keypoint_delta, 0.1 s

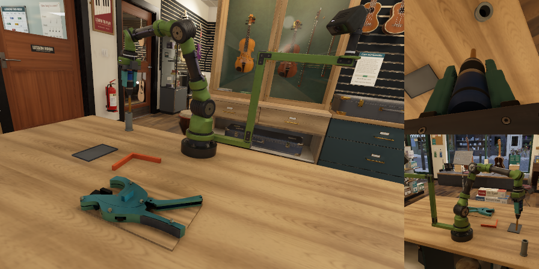R -354 118 1050, -8 99 8, 64 -1 77, 37. Camera 388, 3 31 95, 100 -9 0

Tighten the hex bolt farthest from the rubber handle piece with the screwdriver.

R513499465526500523476500469
